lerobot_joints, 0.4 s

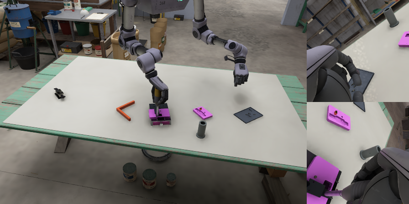R joints -26 -4 124 8 -67 -57, 315 -248 146, 13 -32 -94, 70 70 -14, 18, tips 15 29 125, 22 63 126, 5 61 125, -12 55 122, -30 57 109. L joints -10 18 104 49 -56 -45, 422 270 123, 13 -11 -98, -75 64 -17, 1, tips 15 -35 108, 22 -58 109, 5 -44 74, -11 -40 66, -27 -37 59. Torso joints 605. Base. Camera 1092 -830 827, -67 47 -58, 57 82 1
{"right_j1.pos": -25.9, "right_j2.pos": -4.3, "right_j3.pos": 124.4, "right_j4.pos": 8.3, "right_j5.pos": -66.9, "right_j6.pos": -56.7, "right_grip.pos": 19, "right_thumb_x.pos": 15.2, "right_thumb_y.pos": 28.9, "right_thumb_z.pos": 124.6, "right_index_x.pos": 21.9, "right_index_y.pos": 63.1, "right_index_z.pos": 125.9, "right_middle_x.pos": 5.0, "right_middle_y.pos": 61.2, "right_middle_z.pos": 124.8, "right_ring_x.pos": -11.5, "right_ring_y.pos": 55.4, "right_ring_z.pos": 121.8, "right_little_x.pos": -30.1, "right_little_y.pos": 56.7, "right_little_z.pos": 109.3, "left_j1.pos": -10.4, "left_j2.pos": 18.4, "left_j3.pos": 104.1, "left_j4.pos": 49.1, "left_j5.pos": -56.1, "left_j6.pos": -44.9, "left_grip.pos": 1, "left_thumb_x.pos": 15.2, "left_thumb_y.pos": -34.7, "left_thumb_z.pos": 108.3, "left_index_x.pos": 21.9, "left_index_y.pos": -58.3, "left_index_z.pos": 109.3, "left_middle_x.pos": 5.0, "left_middle_y.pos": -43.7, "left_middle_z.pos": 73.9, "left_ring_x.pos": -11.3, "left_ring_y.pos": -39.7, "left_ring_z.pos": 66.2, "left_little_x.pos": -27.0, "left_little_y.pos": -37.5, "left_little_z.pos": 59.5, "t1.pos": 605.4, "forward.pos": 0.0, "left.pos": 0.0, "turn_left.pos": 0.0}

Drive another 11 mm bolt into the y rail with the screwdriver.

{"right_j1.pos": -25.9, "right_j2.pos": -4.3, "right_j3.pos": 124.6, "right_j4.pos": 8.5, "right_j5.pos": -67.1, "right_j6.pos": -56.8, "right_grip.pos": 4, "right_thumb_x.pos": 23.2, "right_thumb_y.pos": 68.7, "right_thumb_z.pos": 106.4, "right_index_x.pos": 19.9, "right_index_y.pos": 34.9, "right_index_z.pos": 113.2, "right_middle_x.pos": 5.0, "right_middle_y.pos": 50.7, "right_middle_z.pos": 120.1, "right_ring_x.pos": -11.6, "right_ring_y.pos": 55.4, "right_ring_z.pos": 121.8, "right_little_x.pos": -30.3, "right_little_y.pos": 56.8, "right_little_z.pos": 109.3, "left_j1.pos": -10.4, "left_j2.pos": 18.4, "left_j3.pos": 104.2, "left_j4.pos": 49.1, "left_j5.pos": -56.1, "left_j6.pos": -44.8, "left_grip.pos": 1, "left_thumb_x.pos": 15.3, "left_thumb_y.pos": -35.5, "left_thumb_z.pos": 108.3, "left_index_x.pos": 21.7, "left_index_y.pos": -58.4, "left_index_z.pos": 109.3, "left_middle_x.pos": 5.0, "left_middle_y.pos": -43.7, "left_middle_z.pos": 74.0, "left_ring_x.pos": -11.3, "left_ring_y.pos": -39.7, "left_ring_z.pos": 66.3, "left_little_x.pos": -27.2, "left_little_y.pos": -37.4, "left_little_z.pos": 59.3, "t1.pos": 605.2, "forward.pos": 0.1, "left.pos": 0.0, "turn_left.pos": 0.0}
